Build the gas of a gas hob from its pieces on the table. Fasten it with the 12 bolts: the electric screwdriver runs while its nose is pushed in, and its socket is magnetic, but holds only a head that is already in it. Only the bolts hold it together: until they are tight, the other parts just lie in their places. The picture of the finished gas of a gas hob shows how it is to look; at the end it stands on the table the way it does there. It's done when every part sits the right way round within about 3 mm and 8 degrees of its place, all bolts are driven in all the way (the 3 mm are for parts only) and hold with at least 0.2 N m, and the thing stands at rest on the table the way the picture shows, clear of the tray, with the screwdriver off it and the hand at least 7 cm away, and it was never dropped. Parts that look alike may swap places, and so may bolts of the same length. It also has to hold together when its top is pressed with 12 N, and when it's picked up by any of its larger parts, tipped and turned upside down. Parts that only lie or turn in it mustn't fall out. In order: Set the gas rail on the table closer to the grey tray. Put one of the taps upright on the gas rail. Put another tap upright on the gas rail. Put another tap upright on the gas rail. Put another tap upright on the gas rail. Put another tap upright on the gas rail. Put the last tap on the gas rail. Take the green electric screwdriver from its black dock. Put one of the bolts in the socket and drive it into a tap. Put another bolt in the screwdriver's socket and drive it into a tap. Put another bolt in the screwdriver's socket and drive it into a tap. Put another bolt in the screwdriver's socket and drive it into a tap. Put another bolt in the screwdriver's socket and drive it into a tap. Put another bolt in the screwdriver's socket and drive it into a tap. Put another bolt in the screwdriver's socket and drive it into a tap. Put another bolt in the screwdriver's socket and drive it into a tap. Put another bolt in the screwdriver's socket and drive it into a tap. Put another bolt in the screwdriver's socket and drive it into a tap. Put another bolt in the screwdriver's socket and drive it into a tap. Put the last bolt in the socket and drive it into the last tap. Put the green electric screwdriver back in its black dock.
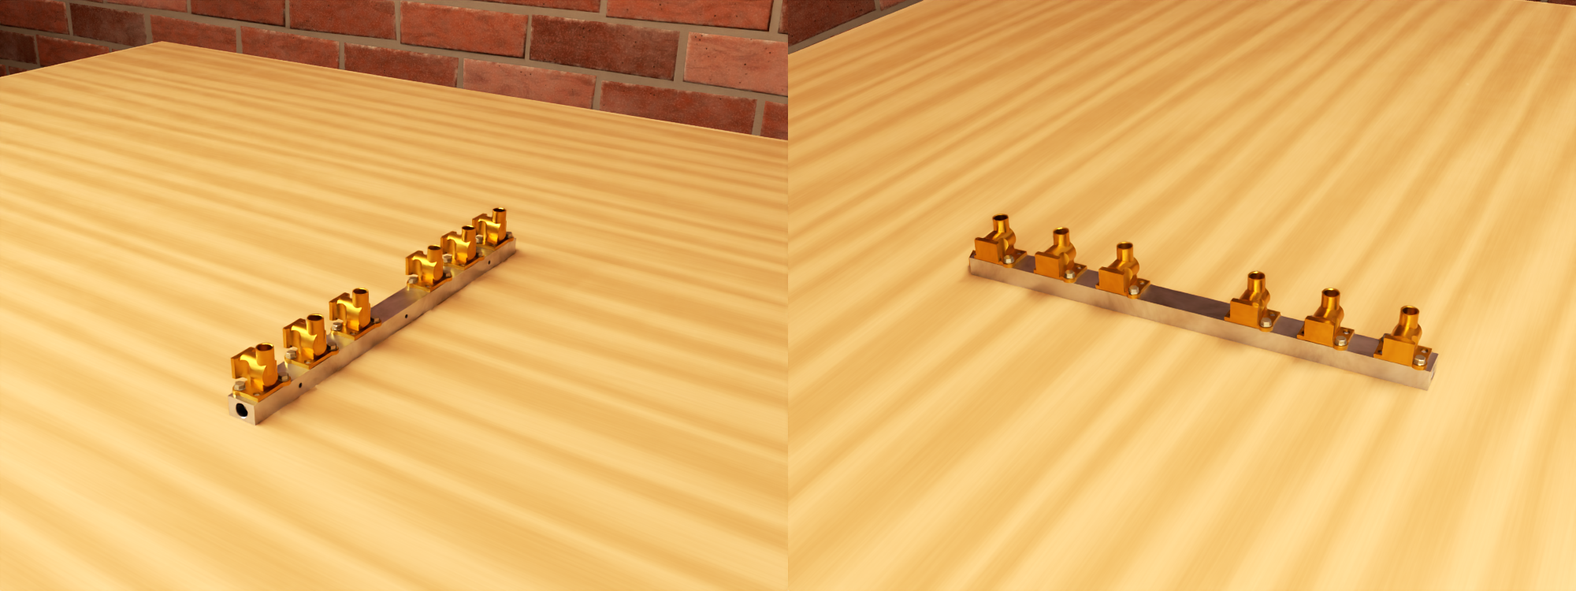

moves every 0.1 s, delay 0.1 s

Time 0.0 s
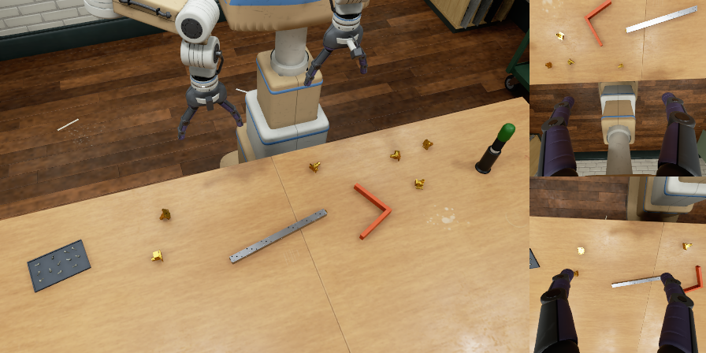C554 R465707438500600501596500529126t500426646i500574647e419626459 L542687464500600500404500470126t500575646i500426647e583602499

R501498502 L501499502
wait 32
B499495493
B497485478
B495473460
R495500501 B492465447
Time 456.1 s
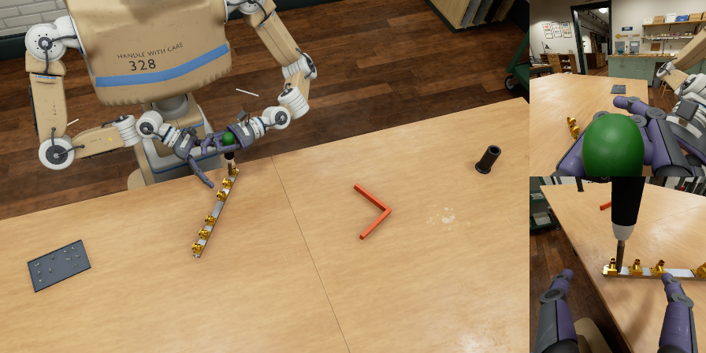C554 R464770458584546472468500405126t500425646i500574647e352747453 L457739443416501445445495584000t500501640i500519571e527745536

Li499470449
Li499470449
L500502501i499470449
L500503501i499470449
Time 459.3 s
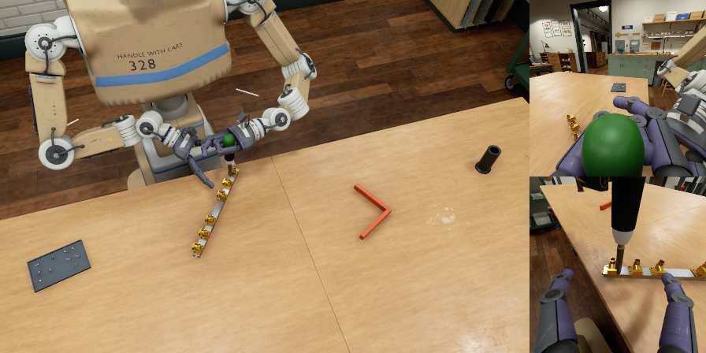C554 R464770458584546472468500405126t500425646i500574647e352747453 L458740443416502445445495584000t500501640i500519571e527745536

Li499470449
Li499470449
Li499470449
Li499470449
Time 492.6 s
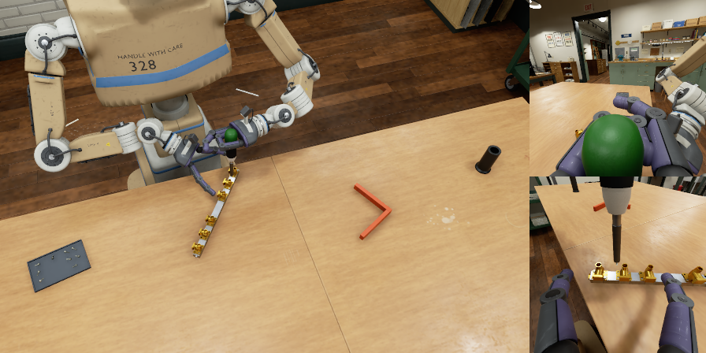C554 R465770451584546471468500405126t500425646i500574647e352743449 L460730439416496446446499584000t500501640i500519571e529743531

Li499470449
Li499470449
Li499470449
Li499470449
Li499470449
Li499470449
Li499470449
Li499470449
Li499470449
Li499470449
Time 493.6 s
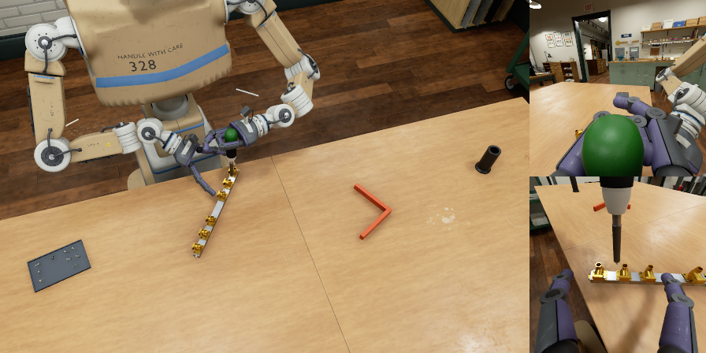C554 R465770451584546471468500405126t500425646i500574647e352743449 L460730439416496446446499584000t500501640i500519571e529743531

Li499470449
Li499470449
Li499470449
Li499470449
Li499470449
Li499470449
Li499470449
Li499470449
Li499470449
Li499470449
Li499470449
L499499501i499470449
L500501500i499470449
L500504500i499470449
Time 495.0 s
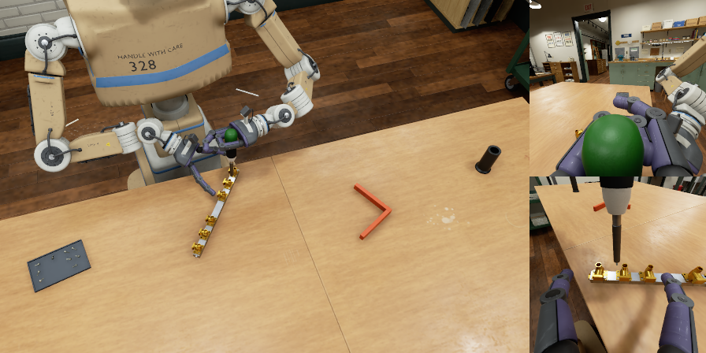C554 R465770451584546471468500405126t500425646i500574647e352743449 L460730439416496446446499584000t500501640i500519571e529743531

L500507500i499470449
L500508501i499470449
L499508500i499470449
L499506500i499470449
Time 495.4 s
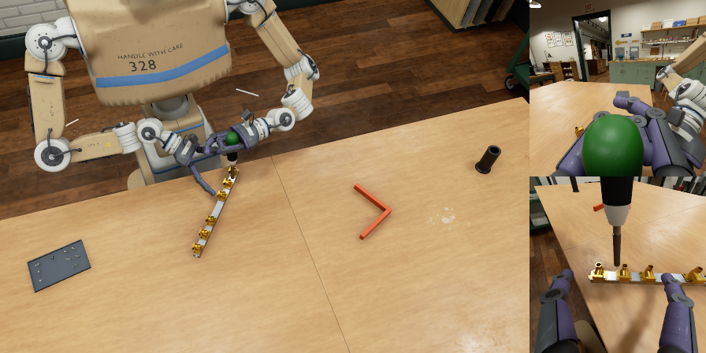C554 R465770451584547471468500405126t500425646i500574647e352743449 L460733439416496446446499584000t500501640i500519571e528743532

L498503500i499470449
L499500500i499470449
L499499500i499470449
Li499470449
Li499470449
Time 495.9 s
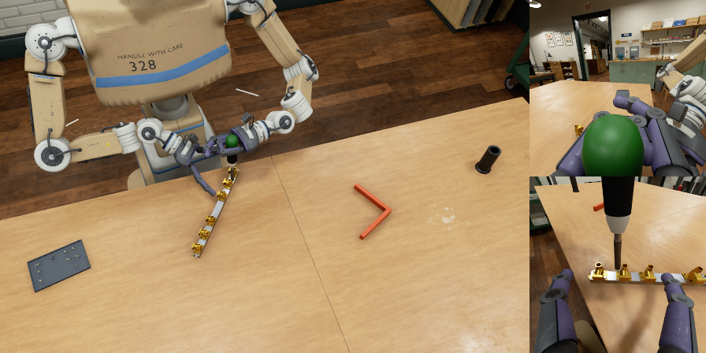C554 R465770451584546471468500405126t500425646i500574647e352743449 L460735439416496446446499584000t500501640i500519571e528744532

Li499470449
Li499470449
Li499470449
Li499470449
Li499470449
Li499470449
Li499470449
Li499470449
Li499470449
Li499470449
Li499470449
Li499470449
Li499470449
Li499470449
Li499470449
Li499470449
Li499470449
L498499501i499470449
L498499500i499470449
L498500500i499470449
Li499470449
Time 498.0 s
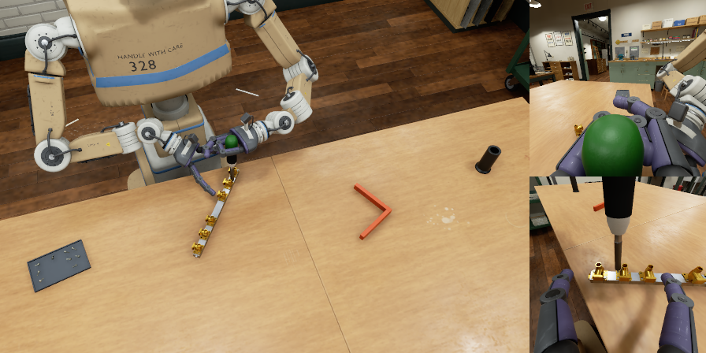C554 R465770451584546471468500405126t500425646i500574647e352743449 L460735438416496446446499584000t500501640i500519571e527744532

L499501501i499470449
L499501501i499470449
Li499470449
Li499470449
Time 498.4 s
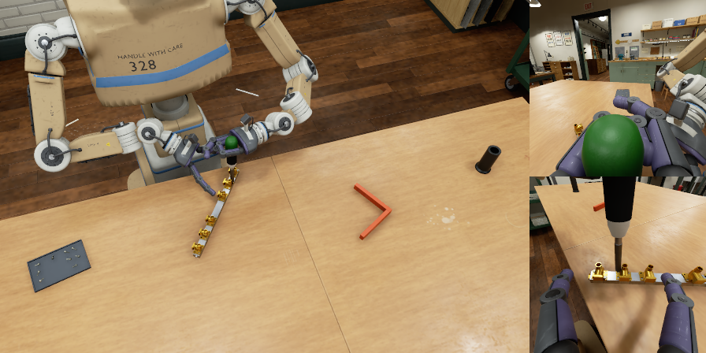C554 R465770451584546471468500405126t500425646i500574647e352743449 L460736439416496446446499584000t500501640i500519571e527744532

Li499470449
Li499470449
L499499501i499470449
Li499470449
Li499470449
L499499501i499470449
L499501501i499470449
L499502501i499470449
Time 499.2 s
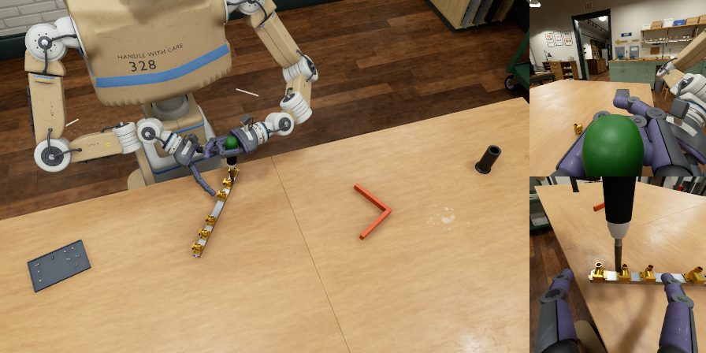C554 R465770451584546471468500405126t500425646i500574647e352743449 L460737439416496446446499584000t500501640i500519571e527744532

L499502500i499470449
L499503500i499470449
L499503501i499470449
L499503501i499470449
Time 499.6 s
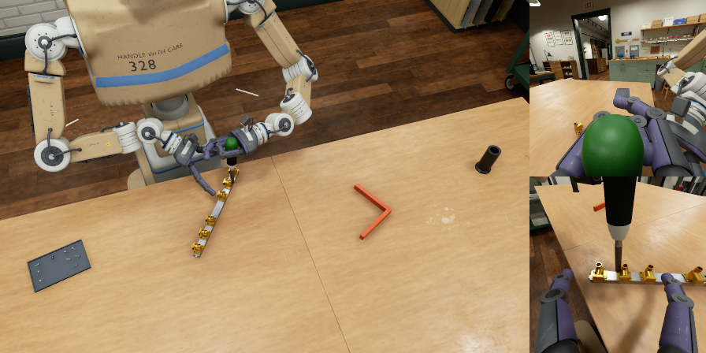C554 R465770451584546471468500405126t500425646i500574647e352743449 L460738438416496446446499584000t500501640i500519571e527744532

Li499470449
L499502501i499470449
Li499470449
L499502502i499470449
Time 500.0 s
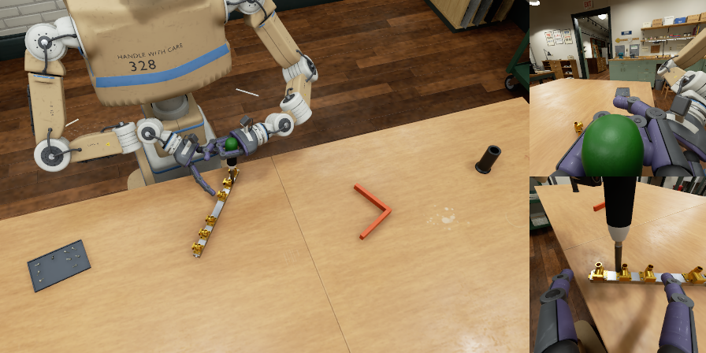C554 R465770451584546471468500405126t500425646i500574647e352743449 L460738438416497446446499584000t500501640i500519571e527744532

Li499470449
L499503501i499470449
Li499470449
Li499470449
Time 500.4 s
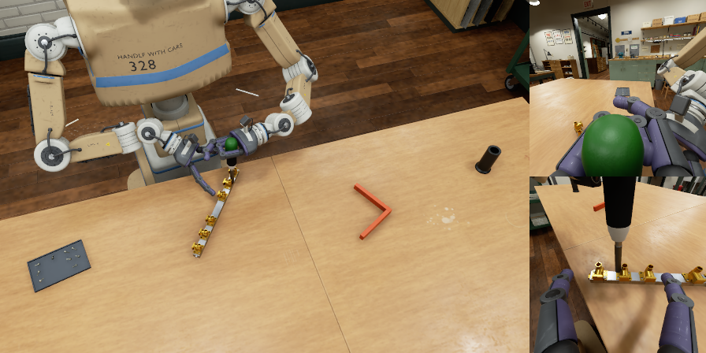C554 R465770451584546471468500405126t500425646i500574647e352743449 L460738438416497446446499584000t500501640i500519571e527744532

Li499470449
Li499470449
Li499470449
L499503502i499470449
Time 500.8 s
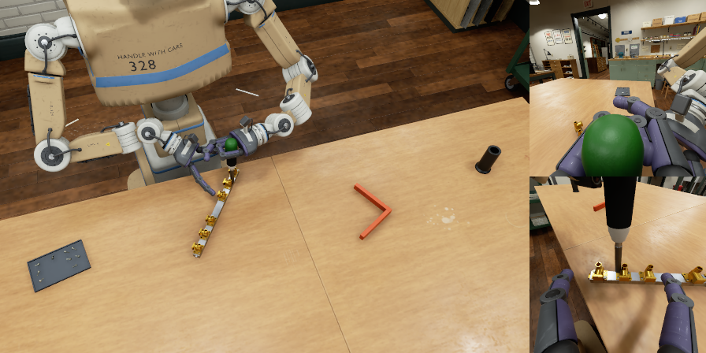C554 R465770451584546471468500405126t500425646i500574647e352743449 L459738438416497446446499584000t500501640i500519571e527744532

Li499470449
Li499470449
L500502501i499470449
Li499470449
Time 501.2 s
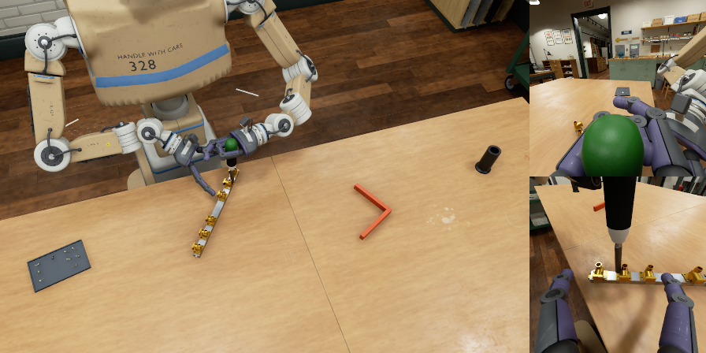C554 R465770451584546471468500405126t500425646i500574647e352743449 L459739438416497446446499584000t500501640i500519571e527744532

L499503501i499470449
Li499470449
Li499470449
Li499470449
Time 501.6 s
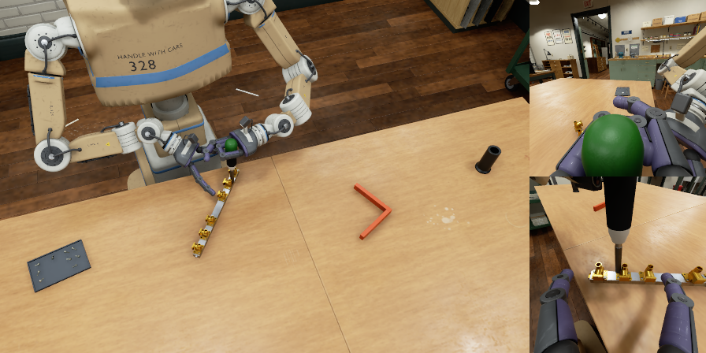C554 R465770451584546471468500405126t500425646i500574647e352743449 L459739438416497446446499584000t500501640i500519571e527744532

Li499470449
L500503502i499470449
Li499470449
Li499470449
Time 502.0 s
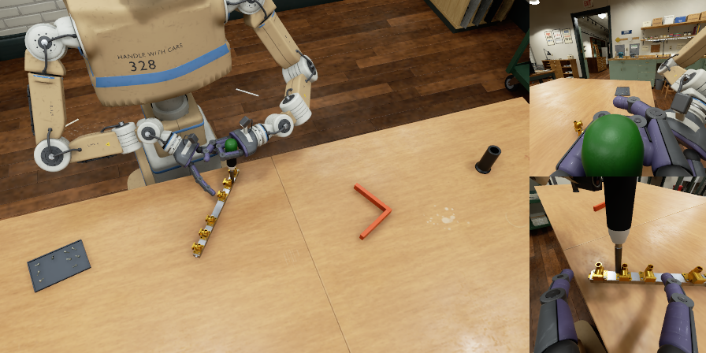C554 R465770451584546471468500405126t500425646i500574647e352743449 L459739438416497446446499584000t500501640i500519571e527744532

L499503501i499470449
Li499470449
Li499470449
Li499470449
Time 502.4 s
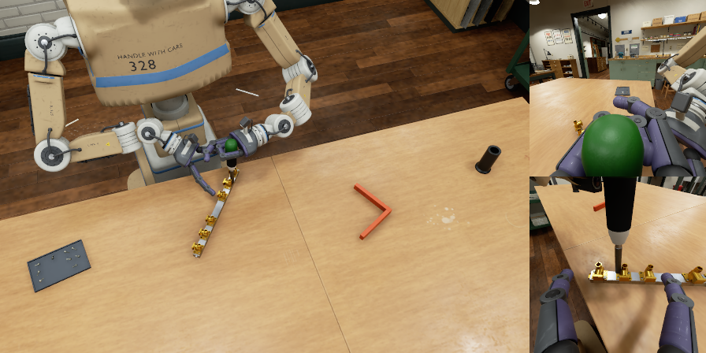C554 R465770451584546471468500405126t500425646i500574647e352743449 L459739438416497446446499584000t500501640i500519571e527744532

Li499470449
Li499470449
Li499470449
Li499470449
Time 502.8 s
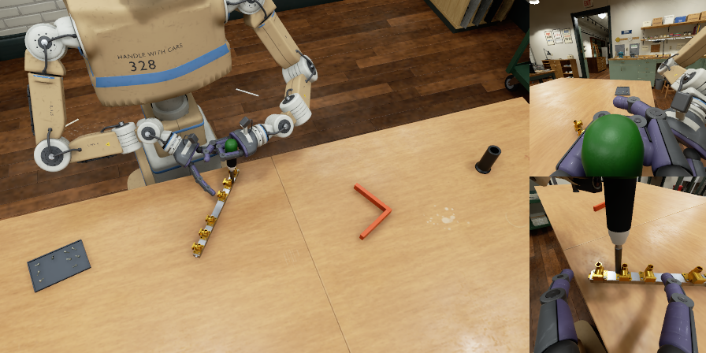C554 R465770451584546471468500405126t500425646i500574647e352743449 L459739438416498446446499584000t500501640i500519571e527744532

Li499470449
Li499470449
Li499470449
Li499470449
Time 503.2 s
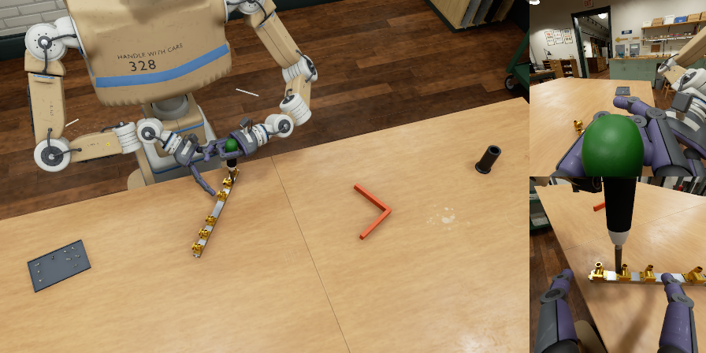C554 R465770451584546471468500405126t500425646i500574647e352743449 L459739438416497446446499584000t500501640i500519571e527744532

Li499470449
Li499470449
Li499470449
R498498501 L500502501500499501500i499470449
R496494502 L500502500500497501500i499470449
R494490503 L501493500499496501500i499470449
R493489503 L500471501i499470449
R493491503 L500460501i499470449e507492494
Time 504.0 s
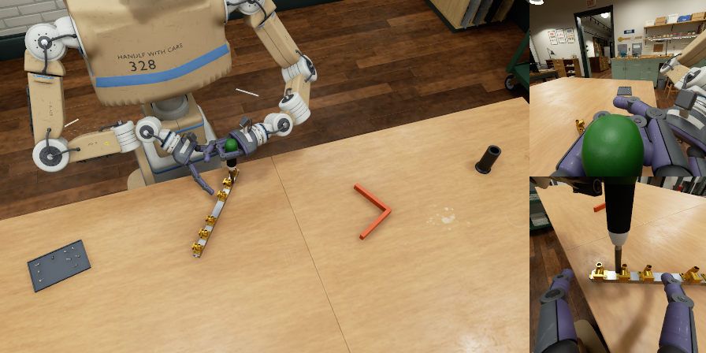C554 R464768451584546471468500405126t500425646i500574647e351743448 L460738438418498443443499582000t500502640i500519571e527745533

L499468501i499470449
R498498502 L499488502i499470449
Li499470449
Li499470449
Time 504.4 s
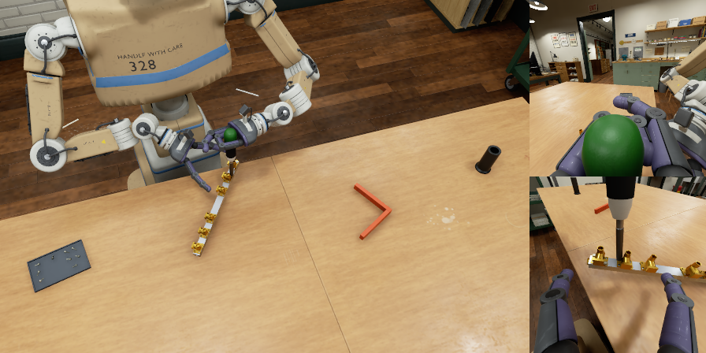C554 R462766452584547471468500405126t500425646i500574647e350743448 L460728438418496442442499582000t500501640i500519571e528743532

R499498501 Li499470449
L499499501i499470449
L499503501501501499500i499470449
L499507501i499470449
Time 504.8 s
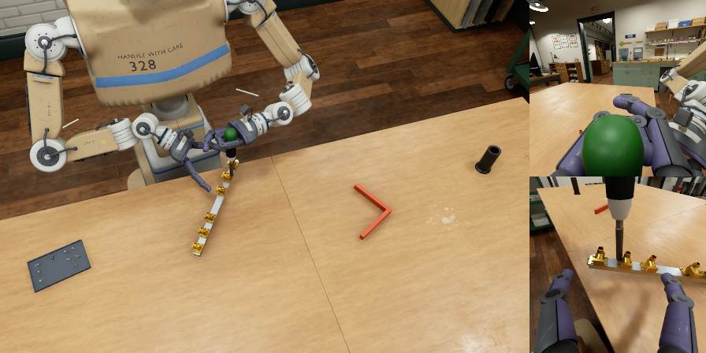C554 R462766452584546471468500405126t500425646i500574647e350743448 L460728438418495442442499582000t500501640i500519571e528743532

L498510502501502499500i499470449
L498512502501502499500i499470449
L498512501501502499500i499470449
L499512501i499470449
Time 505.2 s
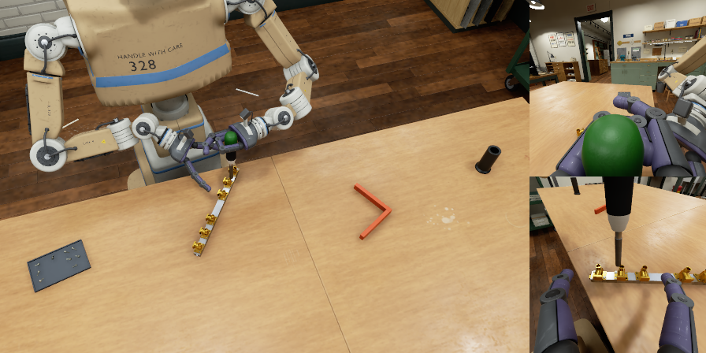C554 R462766452584546471468500405126t500425646i500574647e350743448 L460732438417495445445499583000t500501640i500519571e528744532

L499512501i499470449
L499514501501501500500i499470449
L499516501i499470450
L500517502i499470450
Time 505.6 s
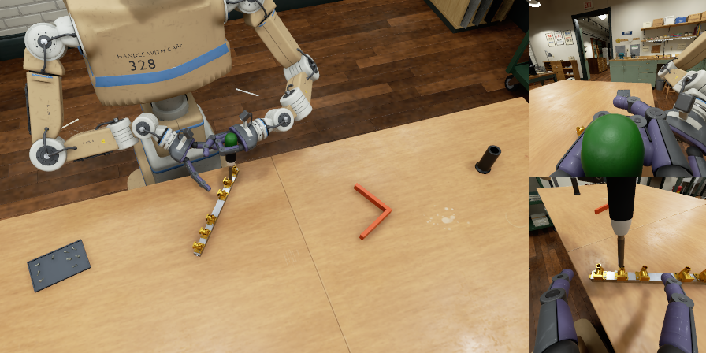C554 R462766452584546471468500405126t500425646i500574647e350742448 L459734438416498445445500584000t500501640i500519571e528743531

L499518502i499470450
L499519503i499470450
L499520503i499470450
L499520504i499470450
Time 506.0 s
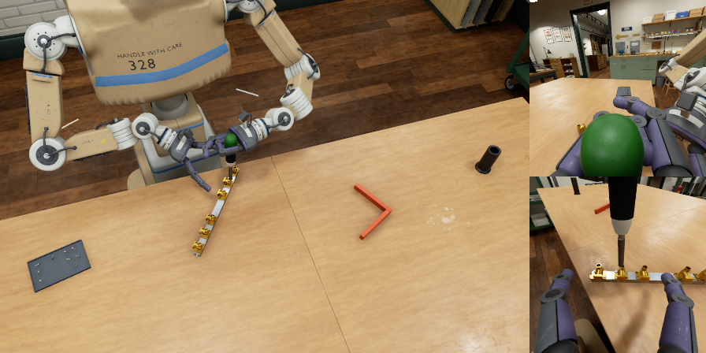C554 R462766452584546471468500405126t500425646i500574647e350742448 L459734438416501445445501584000t500501640i500519571e529742530

L499521503i499470450
L500499500500500500500i499470450
L500499500500500500500i499470450
L500495500i499470450
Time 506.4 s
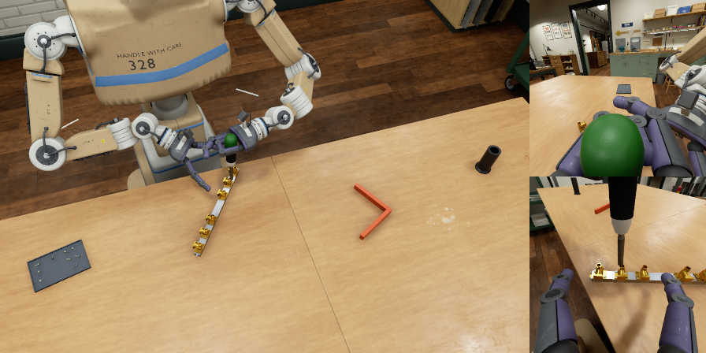C554 R462766452584546471468500405126t500425646i500574647e350743448 L460736438417508445445501583000t500502640i500519571e530741529

R499498502 Li499471448
Li499471448
Li499471448
L500498500499500501500i499471448
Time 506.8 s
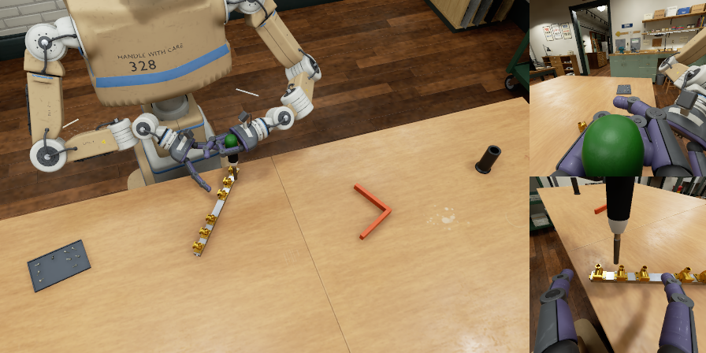C554 R462766452584546471468500405126t500425646i500574647e350743448 L460735438417503445445501584000t500502640i500519571e529742530

Li499471448
Li499471448
Li499471448
L499499501501500499500i499471448
Li499471448
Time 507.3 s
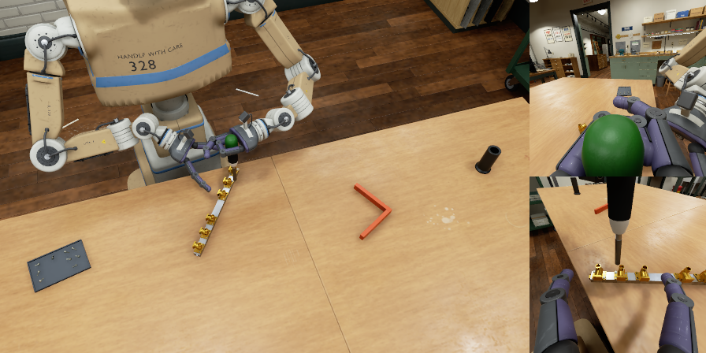C554 R462766452584546471468500405126t500425646i500574647e350743448 L460735437416501445445501584000t500502640i500519571e529742530

Li499471448
L499498501i499471448
Li499471448
Li499471448
Li499471448
Li499471448
Li499471448
Li499471448
Li499471448
Li499471448
Li499471448
Li499471448
Li499471448
Li499471448
Li499471448
Li499471448
Li499471448
Li499471448
Li499471448
Li499471448
Li499471448
Li499471448
Li499471448
Li499471448
Li499471448
Li499471448
Li499471448
Li499471448
Li499471448
Li499471448
Li499471448
Li499471448
Li499471448
Li499471448
Li499471448
Li499471448
Li499471448
Li499471448
Li499471448
Li499471448
Li499471448
Li499471448
Li499471448
Li499471448
Li499471448
Li499471448
Li499471448
Li499471448
Li499471448
Li499471448
Li499471448
Li499471448
Li499471448
Li499471448
Li499471448
Li499471448
Li499471448
Li499471448
Li499471448
Li499471448
Li499471448
Li499471448
Li499471448
Li499471448
Li499471448
Li499471448
Li499471448
Li499471448
Li499471448
Li499471448
Li499471448
Li499471448
Li499471448
Li499471448
Li499471448
Li499471448
Li499471448
Li499471448
Li499471448
Li499471448
Li499471448
Li499471448
Li499471448
Li499471448
Li499471448
Li499471448
Li499471448
Li499471448
Li499471448
Li499471448
Li499471448
Li499471448
Li499471448
Li499471448
Li499471448
Li499471448
Li499471448
Li499471448
Li499471448
Li499471448
Li499471448
Li499471448
Li499471448
Li499471448
Li499471448
Li499471448
Li499471448
Li499471448
Li499471448
Li499471448
Li499471448
Li499471448
Li499471448
Li499471448
Li499471448
Li499471448
Li499471448
Li499471448
Li499471448
Li499471448
Li499471448
Li499471448
Li499471448
Li499471448
R495499498499499501500 L499497501i499471448
R488499494498498503500 L499494501i499471448
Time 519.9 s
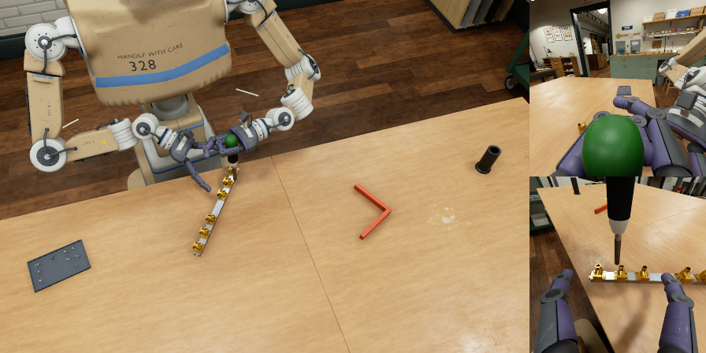C554 R462766452584547471468500405126t500425646i500574647e350743448 L460735438416501445445501584000t500502640i500519571e529742530

R479500487496496507500 L498486501500500498500i499471448
R470502480494494511500 L497478501i499471448
R461503474493492514500e474459472 L490473503497501496500i499471448
R456503471492491515500t500501500i500499500 L480474506493503492500i499471448
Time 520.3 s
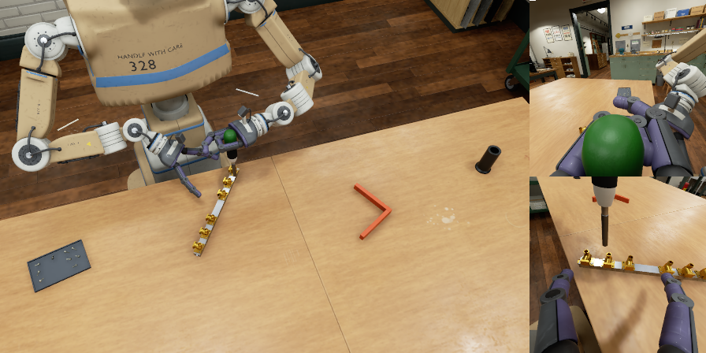C554 R453767445580554473474490404126t500425646i500574647e343736443 L459729438417502445445502583000t500502640i500519571e530741529

R454503468492491516500t500512500i500488500 L467480511489505488500i499471448
R455503469493490516500t500512500e477456483 L458489514486507484500i499471448
R454503469494490517500t500511500i500489500 L453497516483508482500i499471448
R454503470494489517500t500508500i500490500 L452503517482509481500i499471448
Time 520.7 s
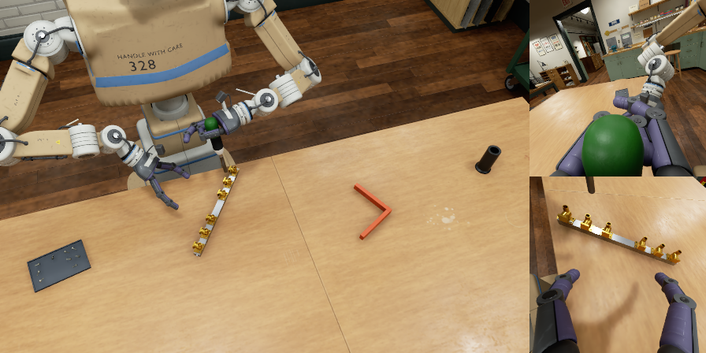C554 R434769433570567477491476403110t500436646i500563647e331719435 L445723442413508451454526585000t500502640i500519571e528739523

R455503470494488516500t500506500i500489500 L453509519480510481500i499471448
R456502470495488515500t500505500i500489500 L457513519480511481500i499471448
R456502469495488515500t500505500i500489500 L459519519479512481500i499471448
R456502470495488515500t500507500i500489497 L463523518478513481500i499471448
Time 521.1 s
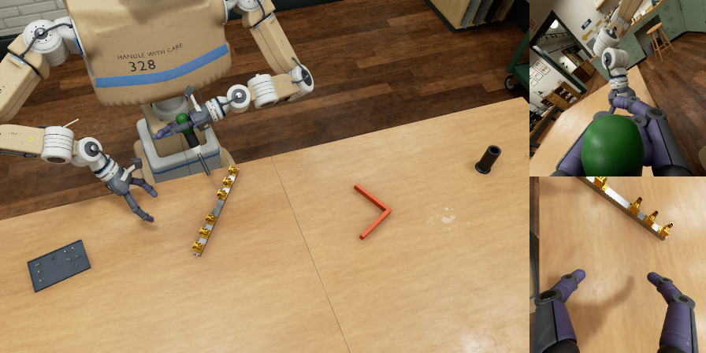C554 R415770421558579481512469406091t500444646i500551647e321707434 L426728449410518460477559578000t500502640i500519571e522739515

R456502469496487515500t500508500i500489493 L466529518477515481500i499471448
R457501470497486515500t500508499i500488487e496482499 L471534517477516481500i499471448
R458501470497486515500t500508497i500488486 L476539514476517482500i499471448
R458502470497486514500t500508495i500489490 L481542511475518483500i499471448
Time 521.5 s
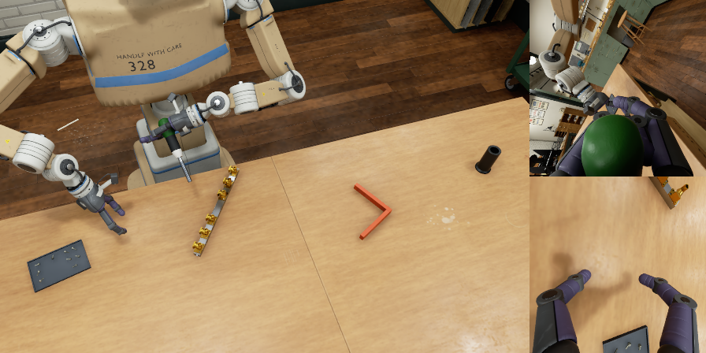C554 R397772408544589487537469412067t500453646i500536638e316700436 L412741456409529471509583555000t500502640i500519571e516740510

R457503470498486514500t500508492i500490495 L486543508476518485500i499471448
R456503470499486514500t500510489i500490499 L490542505477518486500i499471448
R457502471499486514500t500511489i500488500 L495535502481515488500i499471448
R457502471499486514500t500509492i500488500 L498525501486511491500i499471448
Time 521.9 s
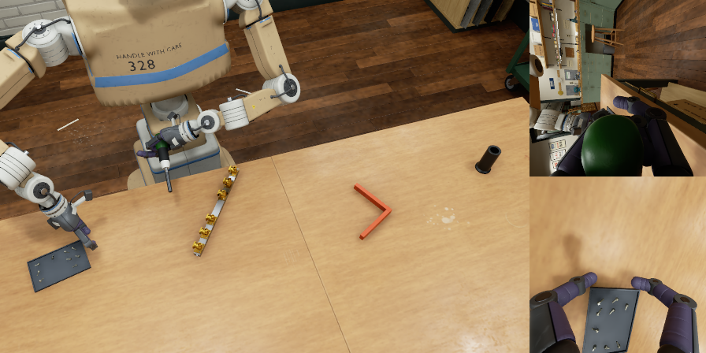C554 R378774396529595492559476423043t500465636i500524631e317695435 L406760459409539483536591519000t500502640i500519571e511740508

R457502470500485514500t500507496i500492500 L499514501492507495500i499471448
R458503470501485513500t500505499i500494500e528487485 L500505501496503497500i499470449
R459503471501485513500t500505500i500496500 Li499470449
R460502471500485513500t500508500 Li499470449
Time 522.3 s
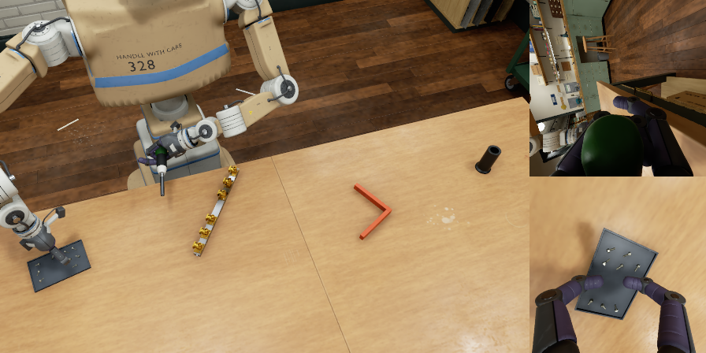C554 R360776384514599498577488437024t500474630i500514631e324692430 L406765459410542487542591506000t500502640i500519571e510739505

R468501477501488511500t500505500i500499499 Li499470450
R477500484500491508500t500505498i500494497 L501498502i499471448
R487499492499495505500t500507496i500488493 Li499471448
Rt500511494i500483490 Li499470449
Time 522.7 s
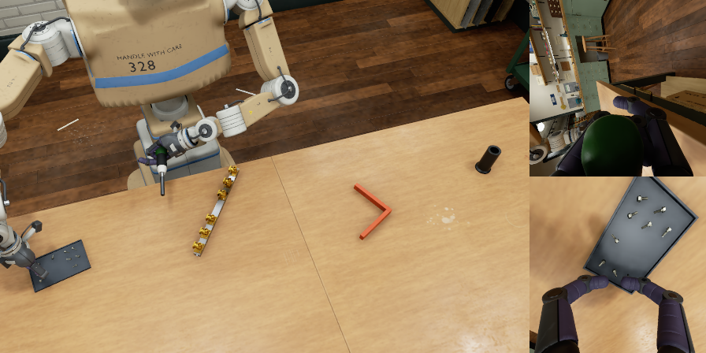C554 R347777375502600501587499450013t500480629i500510630e337690425 L406765459411543486542590507000t500502640i500519571e510739505

Rt500510496i500487492 Li499470449
Ri500495497 Li499470449
R501498502t500500504i500511506 Li499470450
Ri500511506 Li499471448
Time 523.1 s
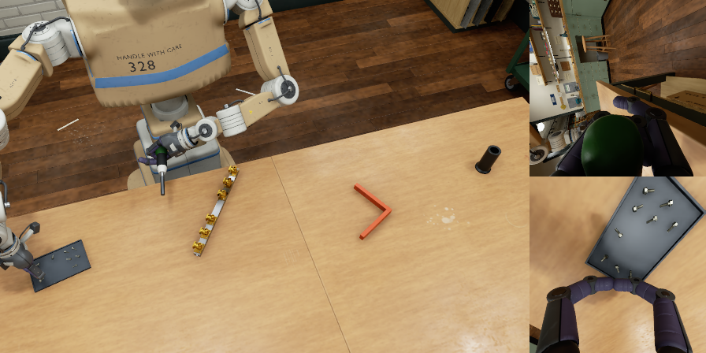C554 R346777374500600501587500451000t500488626i500501625e339691425 L406765459411543486542590507000t500502640i500519571e510739505

Li499471448
Li499470449
Li499470449
Li499470449
Li499470450
Li499471448
Li499471448
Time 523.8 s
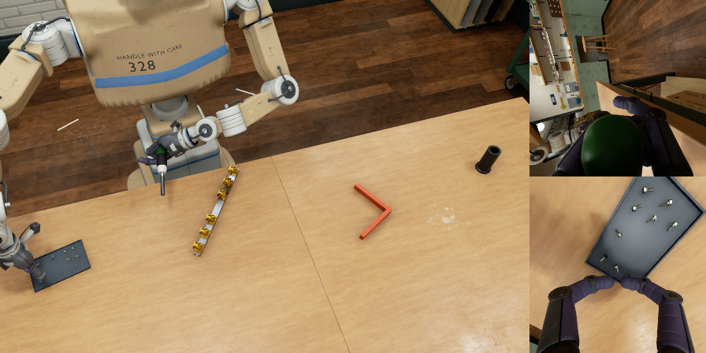C554 R346777374500600501587500451008t500487630i500512630e339691425 L406765459411543486542590507000t500502640i500519571e510739505

Li499470449
Li499470449
Li499470449
Li499470450
Li499471448
Li499471448
Li499470449
Li499470449
Li499470449
Li499470450
Li499471448
Li499471448
Li499470449
Li499470449
Li499470450
Li499471448
Li499471448
Li499470449
Li499470449
Li499470450
Li499471448
Li499471448
Li499470449
Li499470449
Li499470450
Li499471448
Li499471448
Li499470449
Li499470449
Li499470450
R500499503t500505500i500495500 Li499471448
R499502503500505500500t500506500 Li499471448
R499505504500510500500i500495500 Li499470449
R499506505500511500500t500504500i500495500 Li499470449
R499507505500509500500t500500499i500498499 Li499470450
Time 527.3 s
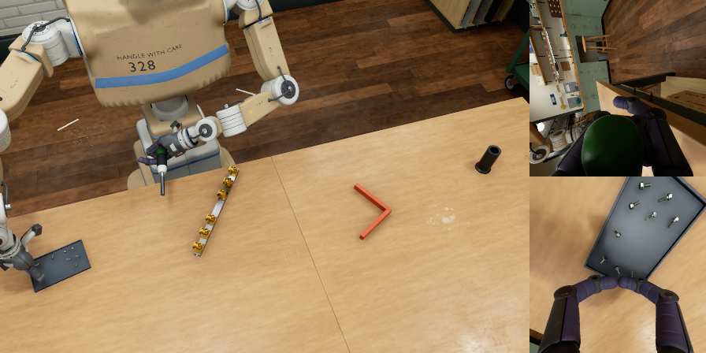C554 R346779374500600501582500443000t500492630i500507631e340692425 L406765459411543486542590507000t500502640i500519571e510739505

R499506505500506500500t500502498i500495497 Li499471448
R501504504t500504497i500492495 Li499470449
R504501505t500505497i500492495 Li499471448
R506499506 Li499471448
